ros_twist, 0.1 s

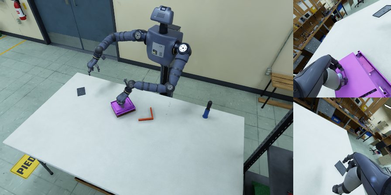R 519 -440 996, 0 0 -100, 96 -26 0, 53, tips 15 0 124, 15 93 125, 7 43 74, -10 40 66, -21 39 59. L 576 -65 859, -1 0 -100, -90 44 1, 10, tips 15 -30 124, 16 -65 125, 6 -45 63, -10 -43 56, -22 -42 51. Base. Camera 1328 752 2042, -57 -41 -71, -59 81 0

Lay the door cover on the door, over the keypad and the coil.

right_twist: {linear: {x: 0.000, y: 0.000, z: 0.000}, angular: {x: 0.00, y: 0.00, z: 0.00}}
right_gripper: {position: 0.053}
right_thumb: {thumb_x: 0.000, thumb_y: 0.000, thumb_z: 0.000}
right_index: {index_x: 0.000, index_y: 0.000, index_z: 0.000}
right_middle: {middle_x: 0.000, middle_y: 0.000, middle_z: 0.000}
right_ring: {ring_x: 0.000, ring_y: 0.000, ring_z: 0.000}
right_little: {little_x: 0.000, little_y: 0.000, little_z: 0.000}
left_twist: {linear: {x: -0.012, y: 0.001, z: -0.016}, angular: {x: 0.00, y: 0.00, z: 0.00}}
left_gripper: {position: 0.000}
left_thumb: {thumb_x: 0.000, thumb_y: 0.000, thumb_z: 0.000}
left_index: {index_x: 0.000, index_y: 0.000, index_z: 0.000}
left_middle: {middle_x: 0.000, middle_y: 0.000, middle_z: 0.000}
left_ring: {ring_x: 0.000, ring_y: 0.000, ring_z: 0.000}
left_little: {little_x: 0.000, little_y: 0.000, little_z: 0.000}
cmd_vel: {linear: {x: 0.000, y: 0.000}, angular: {z: 0.00}}
